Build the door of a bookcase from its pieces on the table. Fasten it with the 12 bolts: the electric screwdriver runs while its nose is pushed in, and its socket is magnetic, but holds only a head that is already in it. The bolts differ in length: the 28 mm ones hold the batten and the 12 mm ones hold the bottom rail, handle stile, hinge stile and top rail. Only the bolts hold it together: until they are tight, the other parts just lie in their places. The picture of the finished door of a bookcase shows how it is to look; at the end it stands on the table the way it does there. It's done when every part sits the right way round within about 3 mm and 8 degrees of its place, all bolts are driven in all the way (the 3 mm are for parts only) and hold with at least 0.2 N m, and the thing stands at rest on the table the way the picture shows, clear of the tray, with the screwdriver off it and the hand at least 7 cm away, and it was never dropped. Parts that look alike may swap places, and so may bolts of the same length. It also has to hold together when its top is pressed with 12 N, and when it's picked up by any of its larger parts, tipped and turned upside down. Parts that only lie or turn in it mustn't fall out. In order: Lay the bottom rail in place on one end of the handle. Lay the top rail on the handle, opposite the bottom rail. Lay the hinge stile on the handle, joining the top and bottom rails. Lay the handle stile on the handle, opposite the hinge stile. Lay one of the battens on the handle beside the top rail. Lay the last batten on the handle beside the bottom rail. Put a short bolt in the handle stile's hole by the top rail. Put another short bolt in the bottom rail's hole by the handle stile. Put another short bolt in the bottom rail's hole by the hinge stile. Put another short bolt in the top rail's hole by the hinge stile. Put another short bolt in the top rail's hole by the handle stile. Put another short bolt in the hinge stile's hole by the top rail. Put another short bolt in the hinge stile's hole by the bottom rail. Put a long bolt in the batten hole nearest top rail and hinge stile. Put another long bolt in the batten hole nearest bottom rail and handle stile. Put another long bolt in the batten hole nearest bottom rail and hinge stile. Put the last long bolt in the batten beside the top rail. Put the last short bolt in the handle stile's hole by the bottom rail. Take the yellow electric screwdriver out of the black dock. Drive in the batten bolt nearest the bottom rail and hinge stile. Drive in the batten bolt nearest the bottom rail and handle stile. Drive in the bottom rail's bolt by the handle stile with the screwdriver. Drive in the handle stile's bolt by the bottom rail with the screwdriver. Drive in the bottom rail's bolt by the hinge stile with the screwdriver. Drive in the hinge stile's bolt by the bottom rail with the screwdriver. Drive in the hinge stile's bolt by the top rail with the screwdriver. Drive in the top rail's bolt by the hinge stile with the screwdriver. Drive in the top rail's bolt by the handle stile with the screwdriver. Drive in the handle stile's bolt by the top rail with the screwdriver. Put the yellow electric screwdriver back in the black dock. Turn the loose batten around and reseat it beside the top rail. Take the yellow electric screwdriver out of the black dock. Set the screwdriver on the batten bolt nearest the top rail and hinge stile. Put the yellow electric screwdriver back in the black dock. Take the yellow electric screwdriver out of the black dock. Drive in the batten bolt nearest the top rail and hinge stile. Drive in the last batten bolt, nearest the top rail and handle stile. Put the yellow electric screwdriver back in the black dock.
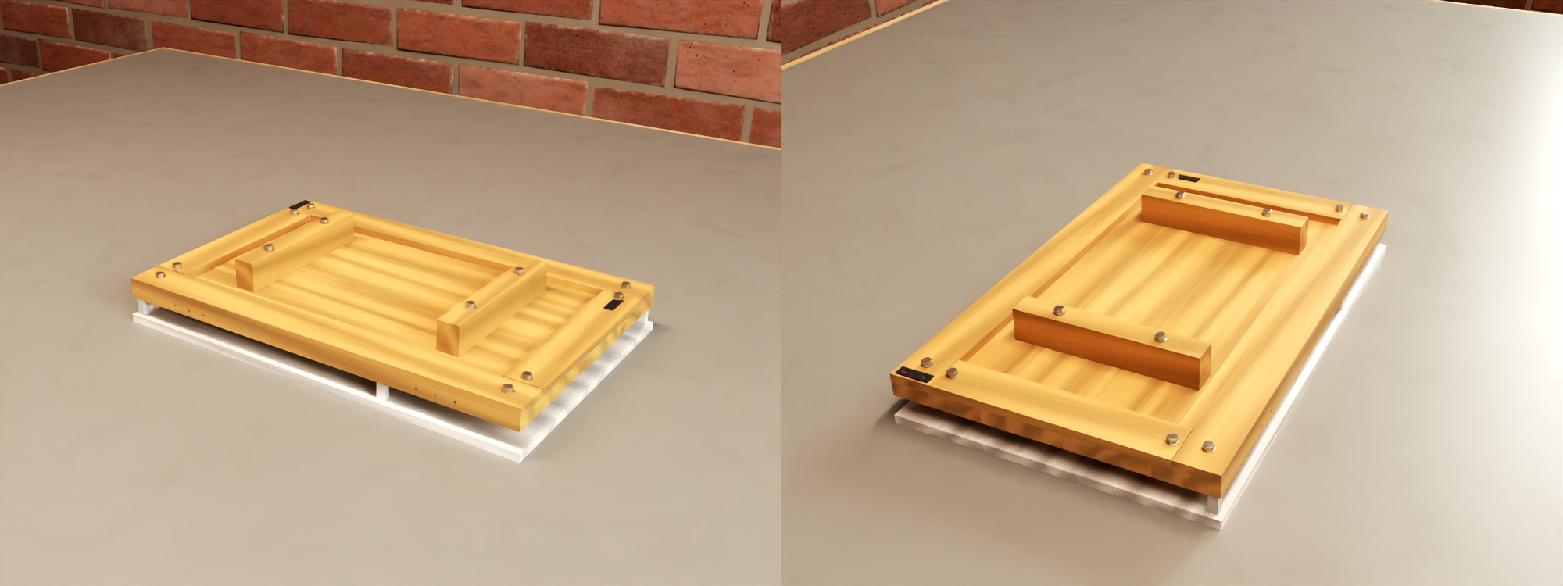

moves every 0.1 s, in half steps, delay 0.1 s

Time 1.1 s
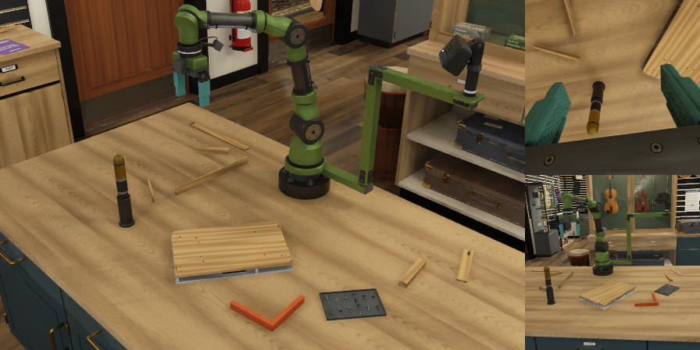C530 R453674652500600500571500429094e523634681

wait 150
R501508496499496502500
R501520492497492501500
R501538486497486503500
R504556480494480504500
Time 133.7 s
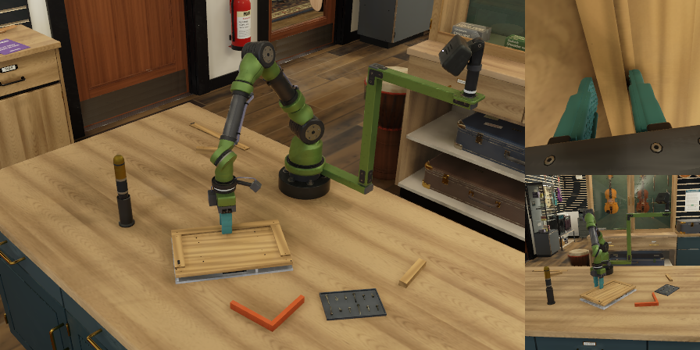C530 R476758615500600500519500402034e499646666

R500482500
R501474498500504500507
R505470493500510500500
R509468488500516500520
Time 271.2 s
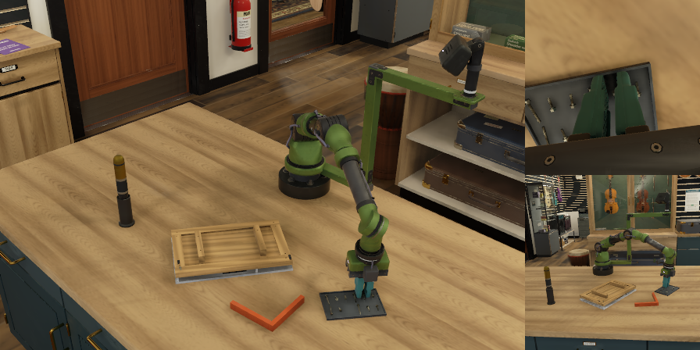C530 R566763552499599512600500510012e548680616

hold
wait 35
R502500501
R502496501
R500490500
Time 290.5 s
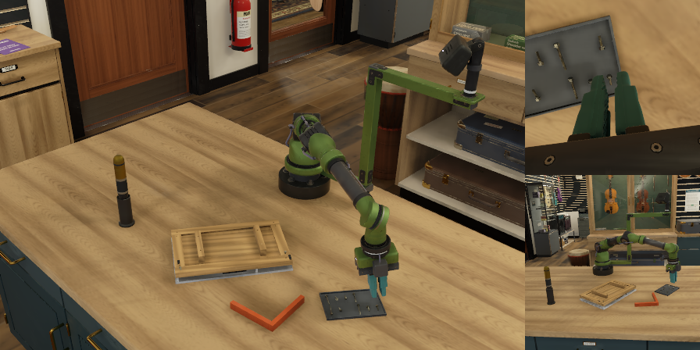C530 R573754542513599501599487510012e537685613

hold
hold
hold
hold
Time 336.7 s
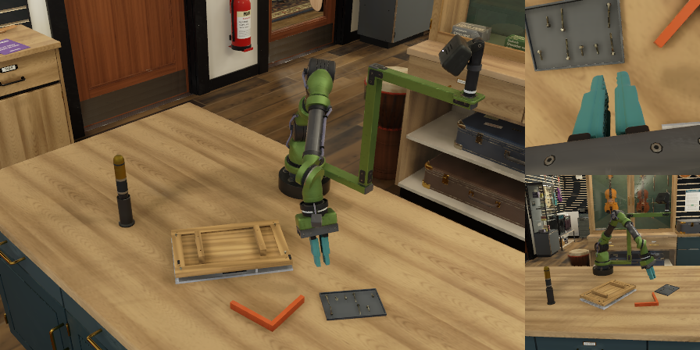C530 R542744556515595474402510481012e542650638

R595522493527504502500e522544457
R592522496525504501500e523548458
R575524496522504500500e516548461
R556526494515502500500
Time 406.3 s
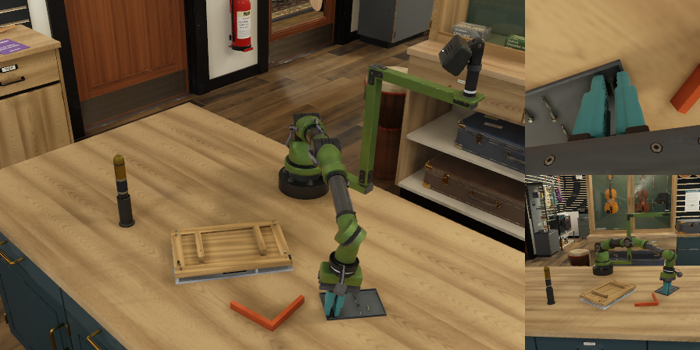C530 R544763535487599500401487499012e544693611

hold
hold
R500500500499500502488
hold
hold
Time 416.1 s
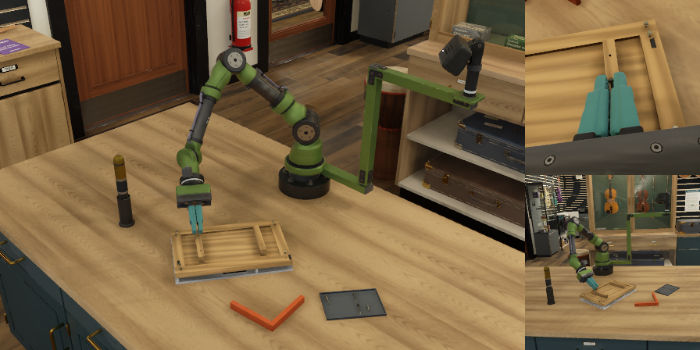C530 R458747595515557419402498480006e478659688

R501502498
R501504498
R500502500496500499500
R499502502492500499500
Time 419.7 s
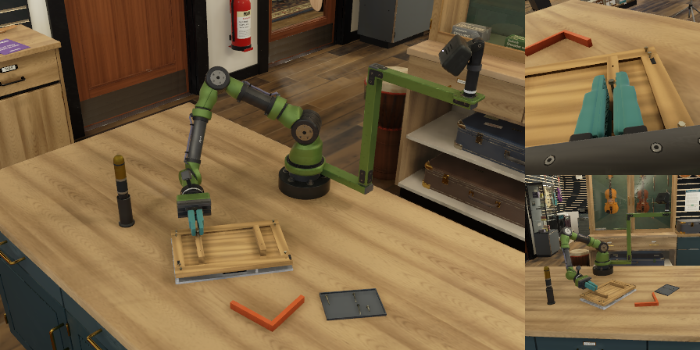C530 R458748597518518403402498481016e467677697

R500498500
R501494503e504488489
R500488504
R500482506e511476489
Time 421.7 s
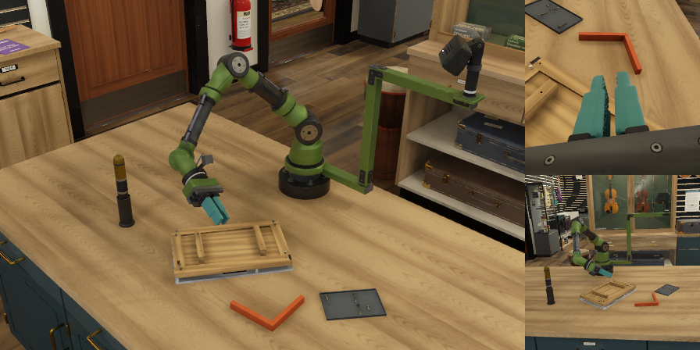C530 R478729581554541427436465432012e480658675

R533502481502470522500
R533506481502470522500
R533512481501470520500
R535516482501470520500
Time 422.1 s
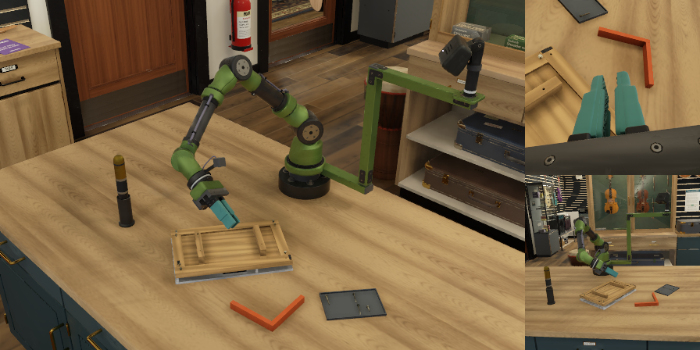C530 R485729577562552441459457419012e482657668

R533516483500470522500
R531516482500468522500
R530516484501468520500
R530516484501470520500
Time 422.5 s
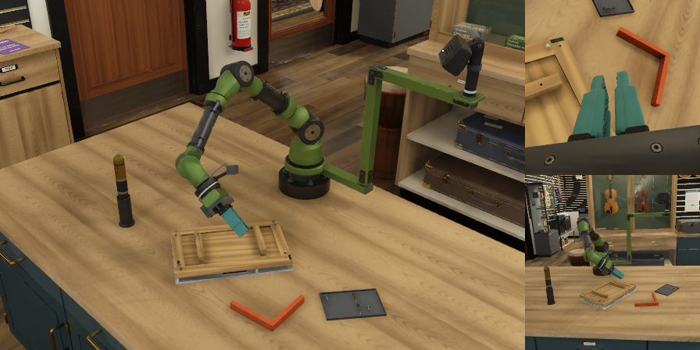C530 R492733573565562456486453413012e484659661

R528514483498470521500
R528512483498468521500
R527510485499468519500
R528508483499470519500
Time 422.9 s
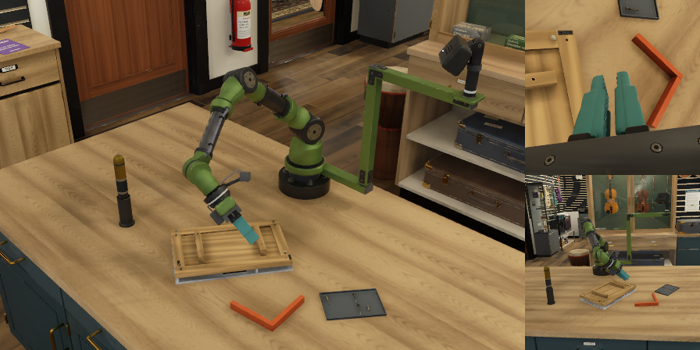C530 R498736570563572471514452413012e486661653

R526506483498470521500
R526504483498468521500
R526504483498468521500
R527504481498470521500
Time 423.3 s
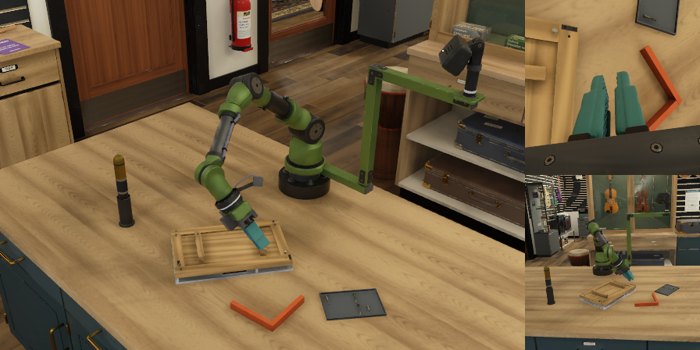C530 R504737566557581485541456420012e491662646

R527504481499470519500
R529504481499468519500
R530506480496468520500
R530510478496468520500
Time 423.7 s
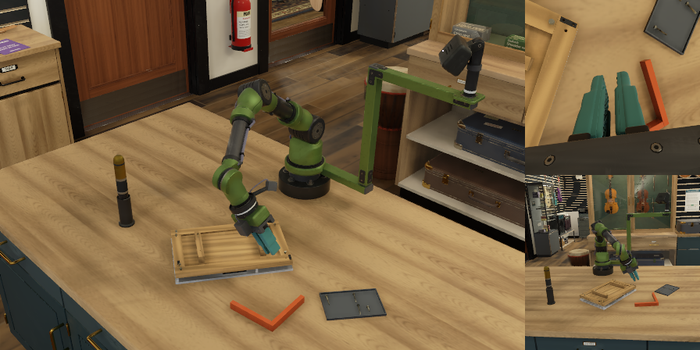C530 R510738562547588496565463433012e497664638

R529514477496470520500
R530516478496470520500
R533518477496468520500
R535522477496468520500
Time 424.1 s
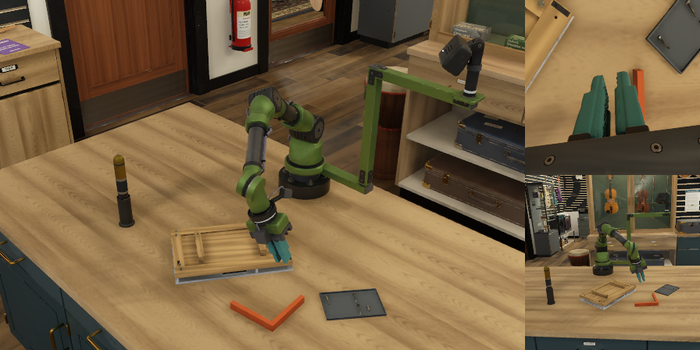C530 R517741557533594503583472452012e504667631

R536524475496470520500
R536524475494470519500
R540524475494470519500
R540522475494470521500
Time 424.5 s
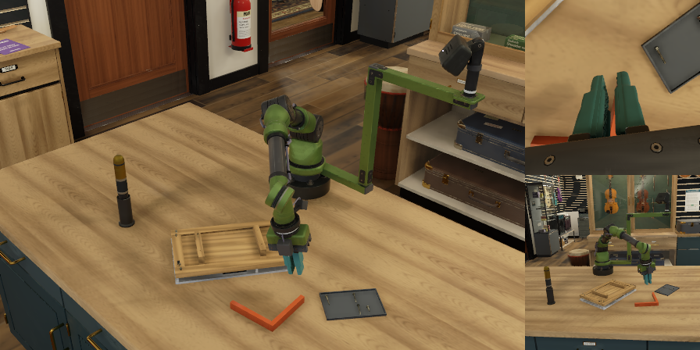C530 R524746552518598506595484473012e512670624

R543520474494470521500
R546516475494468521500
R548510476494470521500
R549504474493470519500
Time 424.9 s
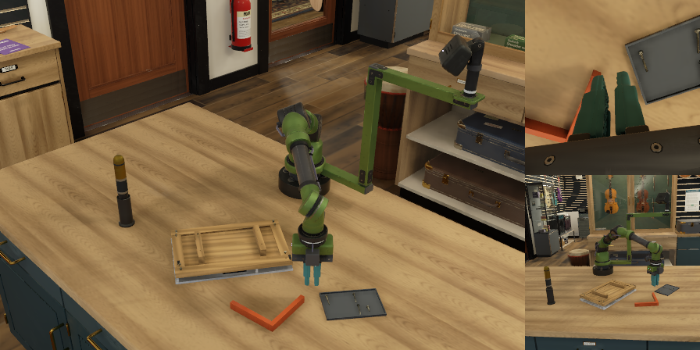C530 R534750546501600504600499497012e522674620

R544506477493474517500
R535512482494480515500
R525516491496486509500
R514518497498492506500
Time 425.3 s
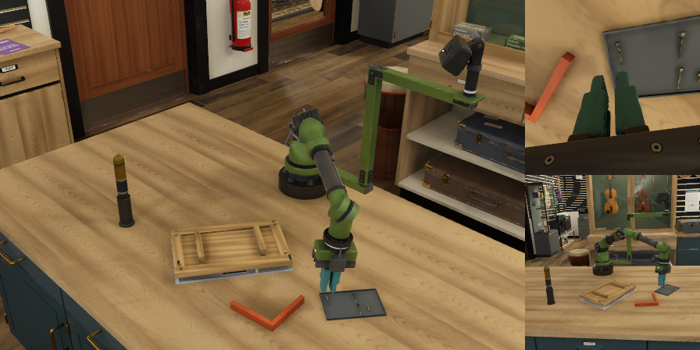C530 R543752542489599499598511514012e532676617

R504516500
R502508501
hold
hold
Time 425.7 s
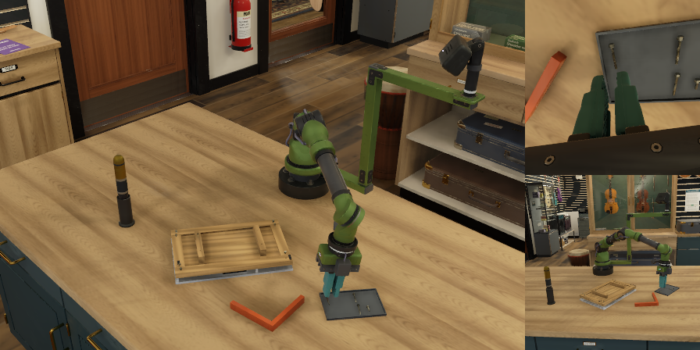C530 R544755542487599498598513516012e534677616

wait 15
R499502502
R499508508
R498518516
R497528525
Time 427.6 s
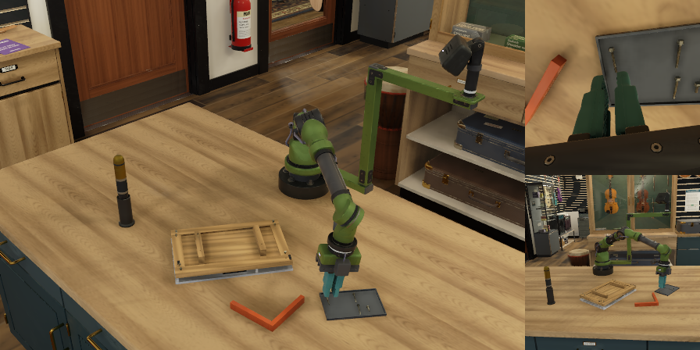C530 R544756543487599498598513516012e533677617

R494532526500502500500
R497528518e484498502
R498520510
R499516504
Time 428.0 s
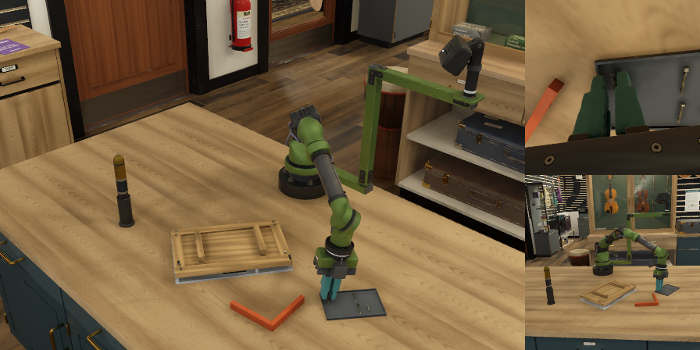C530 R543762548487599498598513515012e530675618

R502510501
R500506500
R500502500
R500502500500500500488
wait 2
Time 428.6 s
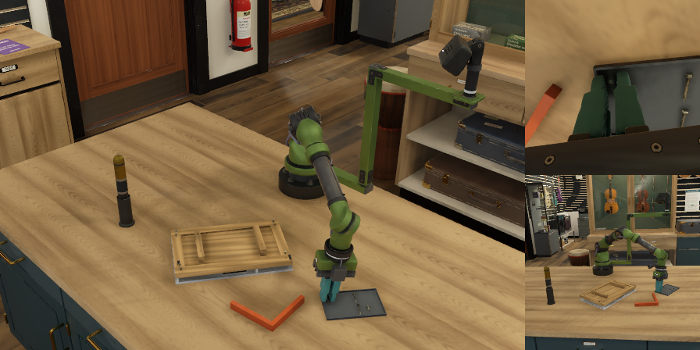C530 R543764548487599498598513515012e530675617

hold
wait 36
R502500501
R502496501
R500488500
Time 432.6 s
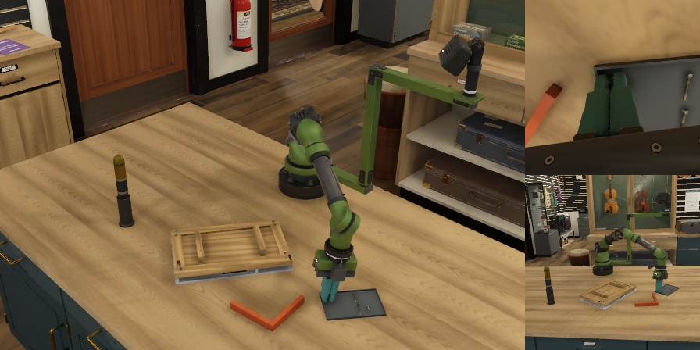C530 R543763548487599498598513515006e530675617

R499482502
R496478505504494500500
R492478510506490500500
R484480513510484502500
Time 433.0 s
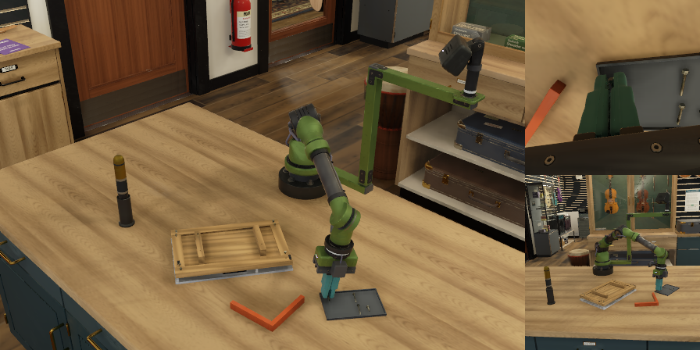C530 R543760548487599499598513517006e530674618

R479486520516478504500
R473488524517472505500
R472490527519470506500
R469490529519470506500
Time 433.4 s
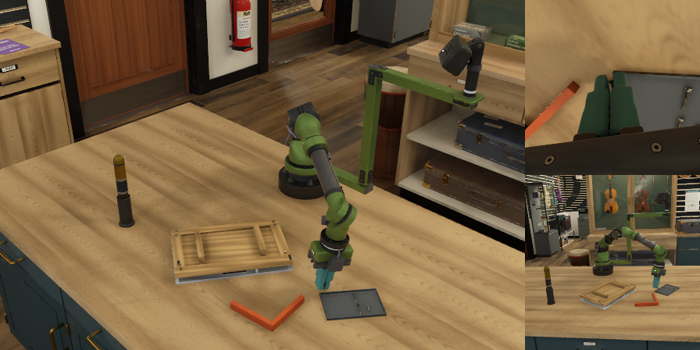C530 R539757552485599506593512534006e529672619

R470488527519468507500
R470488527518468509500
R472490527520470510500
R472490527519470512500
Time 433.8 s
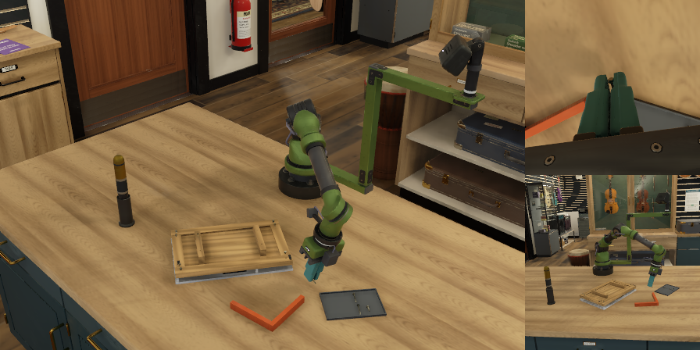C530 R532754558477596515582511556006e528671620

R471488525516468513500
R469488524514468512500
R469488524514470514500
R469488524515470517500
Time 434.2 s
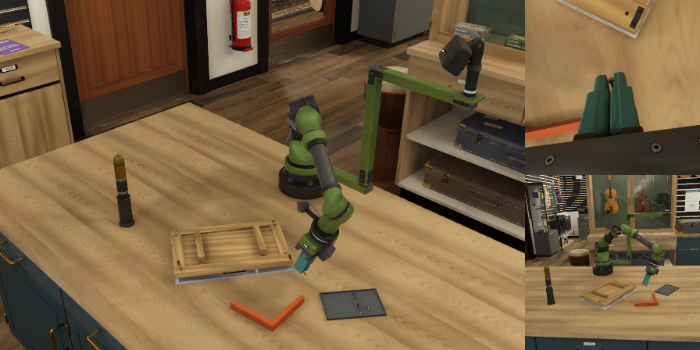C530 R526752564465591520566509575006e530668622

R469488524515468517500
R470488522513468516500
R468488522510470517500
R468488522509470516500
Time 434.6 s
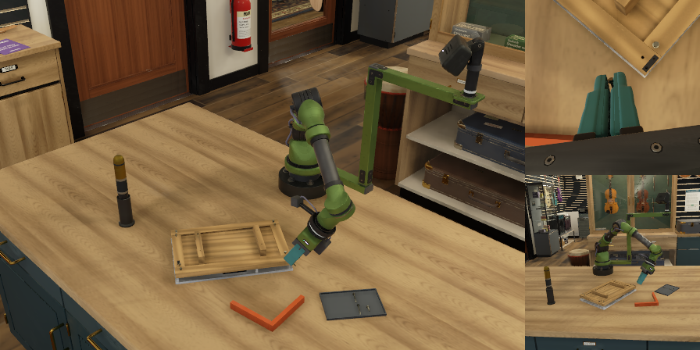C530 R519749569449584519545507589006e531664624

R470488522508470518500
R468486522508468518500
R468486520507468520500
R469488518505470519500
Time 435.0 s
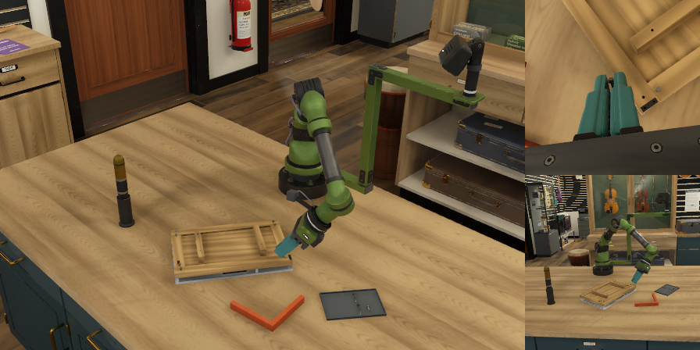C530 R512747574435575511523506597006e532658629

R471488519505470519500
R471488519503470520500e499478523
R474486517501470520500
R476488516502476516500
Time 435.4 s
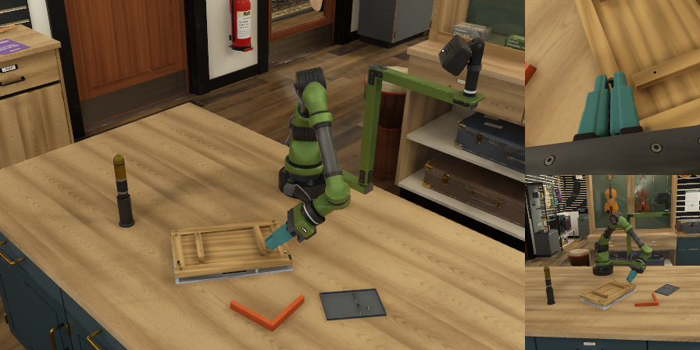C530 R505744578424565496499504600006e533653634

R482492512501480513500
R489496506501488509500
hold
hold
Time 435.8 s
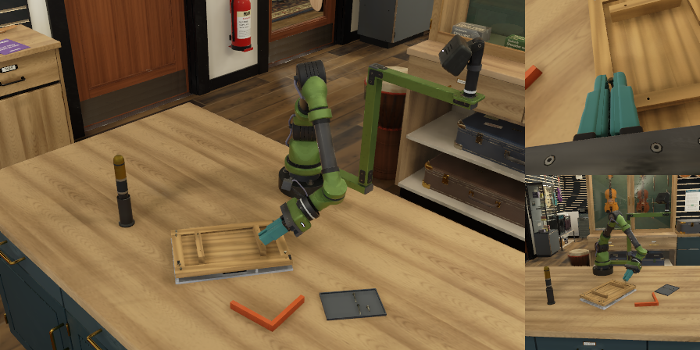C530 R501742581419557485483502599006e534650638

R500500500500500500500
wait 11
R499500502
R500500506
R497502512
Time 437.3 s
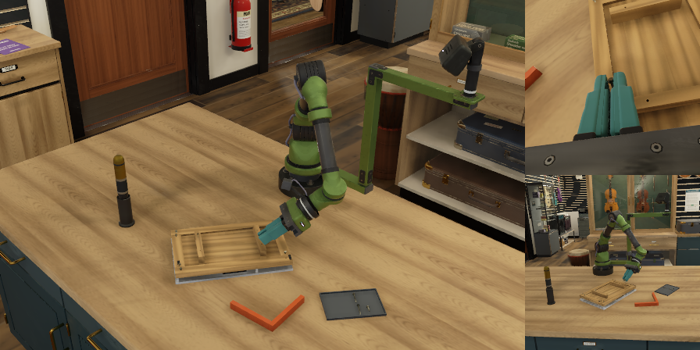C530 R501742581419557485483502599006e534650638

R494504521
R492508531
R492512531
R494514526
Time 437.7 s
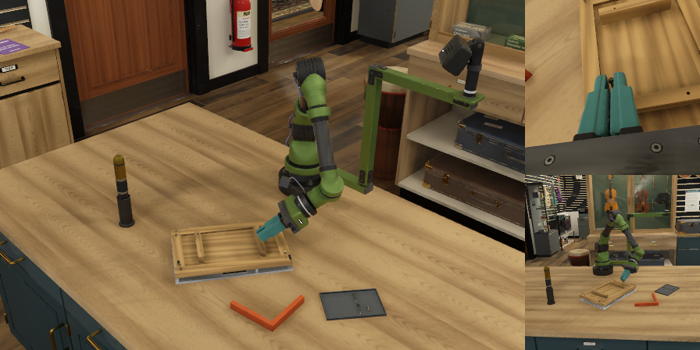C530 R500743586419557485483502599006e533649640

R495516517
R496514509
R499510504
hold
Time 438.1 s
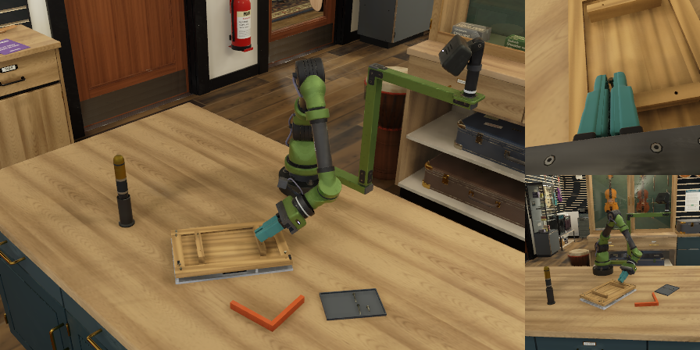C530 R499746589419557485483502599006e533649639

R500502500
R501502498
hold
R500502500
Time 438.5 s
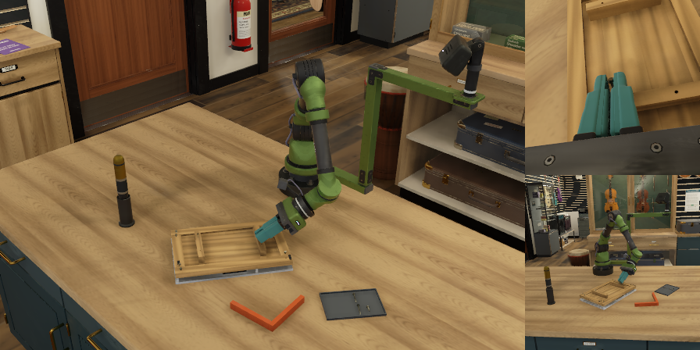C530 R499747589419557485483502599006e533649639

hold
R500504500
R500504500499500504500
R502502501496498509500
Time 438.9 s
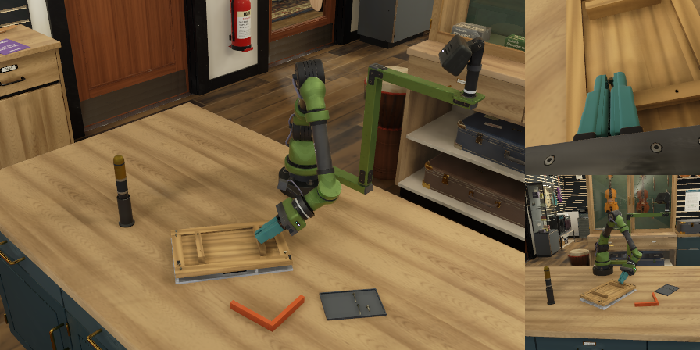C530 R499747589419556485483502599006e533650638

R504500501497498518500
R504500500496500526500
R504500500495502528500
R504500501493500527500
